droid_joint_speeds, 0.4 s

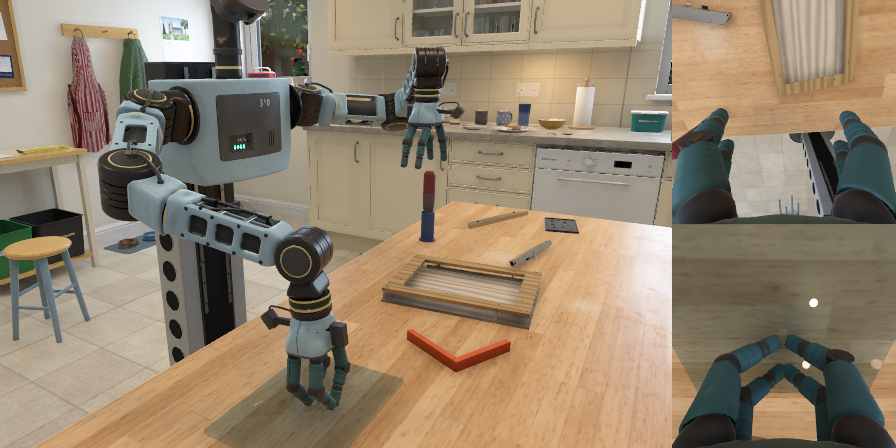R joints 68 44 -82 64 -103 71 105, 585 -329 28, 10 1 -99, -10 99 0, 1, tips 19 -9 129, 19 8 130, -19 5 130, -19 -5 130. L joints 73 61 -51 113 92 -115 140, 425 270 287, 0 0 -100, 0 -100 0, 112, tips 19 66 131, 19 -66 131, -19 -66 131, -19 66 131. Torso joints 676. Base. Camera 1005 -833 485, -59 76 -28, 79 61 -1

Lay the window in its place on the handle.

[0.08, 0.07, 0.03, 0.10, 0.02, 0.10, -0.04, 1.00, 0.000, 0.000, 0.000, 0.000, 0.000, 0.000, 0.000, 0.000, 0.000, 0.000, 0.000, 0.000, 0.00, 0.00, 0.00, 0.00, 0.00, 0.00, 0.00, 0.00, 0.000, 0.000, 0.000, 0.000, 0.000, 0.000, 0.000, 0.000, 0.000, 0.000, 0.000, 0.000, 0.001, 0.000, 0.000, 0.000]
